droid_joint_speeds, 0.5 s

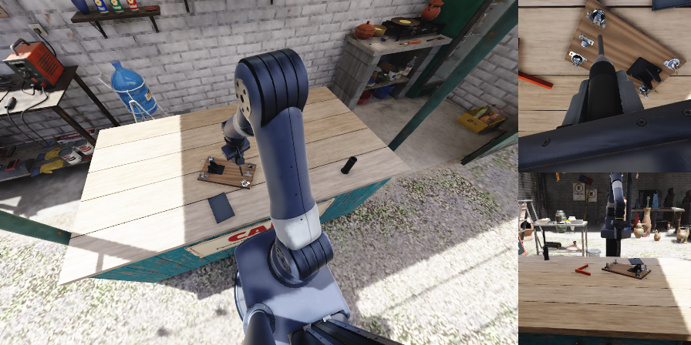R joints -10 37 97 -5 33 -3, 523 70 983, 22 -1 -97, -29 95 -8, 32. Torso joints 590. Base. Camera 10 132 1604, 54 -18 -82, -31 -95 0

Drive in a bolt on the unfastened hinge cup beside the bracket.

[0.06, 0.06, -0.05, 0.25, 0.05, -0.24, 1.00, 0.000, 0.000, 0.000, 0.000]
